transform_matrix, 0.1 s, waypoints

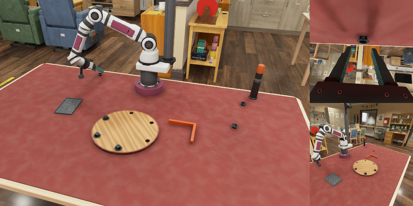R -69 -363 45, -77 15 -62, -19 -98 -1, 48. Camera 1225 368 724, -81 -22 -54, -27 96 1
matrix: 0.613 -0.185 -0.768 -0.069 -0.107 -0.983 0.152 -0.363 -0.783 -0.011 -0.623 0.045; gripper: 0.048

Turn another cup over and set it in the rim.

matrix: 0.618 -0.175 -0.767 -0.073 -0.109 -0.985 0.137 -0.365 -0.779 -0.001 -0.627 0.034
